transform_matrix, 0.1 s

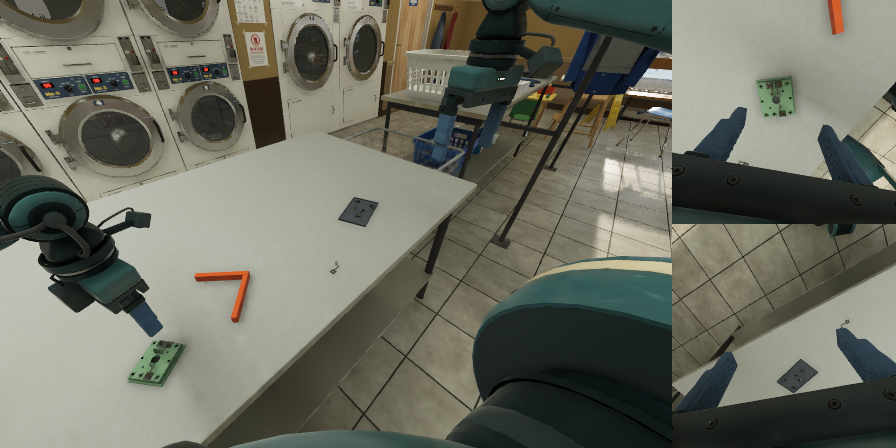R 369 -453 345, 0 0 -100, 0 100 0, 110. L 465 122 145, 0 0 -100, -83 -55 0, 80. Base. Head -30 38. Camera 104 -43 511, 68 -39 -62, -50 -87 0
right matrix: -1.000 0.001 0.001 0.369 0.001 1.000 0.000 -0.453 -0.001 0.000 -1.000 0.345; gripper: 0.110
left matrix: 0.554 -0.833 0.002 0.465 -0.833 -0.554 0.004 0.122 -0.002 -0.004 -1.000 0.145; gripper: 0.080
base: 0.000 0.000 0.000
head: -0.522 0.663

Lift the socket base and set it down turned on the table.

right matrix: -1.000 0.001 0.001 0.369 0.001 1.000 -0.001 -0.453 -0.001 -0.001 -1.000 0.345
left matrix: 0.715 -0.699 0.001 0.463 -0.699 -0.715 0.005 0.135 -0.003 -0.004 -1.000 0.117; gripper: 0.083
